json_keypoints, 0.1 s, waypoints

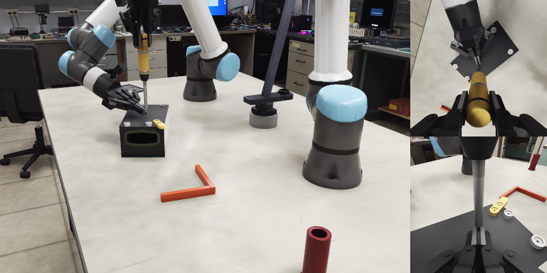R 456 10 122, -58 70 -41, 77 64 0, 2. L 440 29 329, 0 0 -100, -90 -43 0, 30. Camera 755 1112 471, -40 -84 -36, -91 42 1
{"right": {"points": [526.0, -74.0, 171.2, 447.5, 3.2, 122.3, 464.0, 17.1, 122.3]}, "left": {"points": [440.0, 28.5, 448.8, 417.7, 18.2, 328.7, 462.6, 39.4, 328.8]}}

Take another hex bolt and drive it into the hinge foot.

{"right": {"points": [526.1, -73.9, 171.3, 448.1, 3.8, 122.5, 463.4, 16.6, 122.5]}, "left": {"points": [439.7, 28.9, 449.7, 430.0, 28.0, 329.7, 450.3, 29.9, 329.8]}}
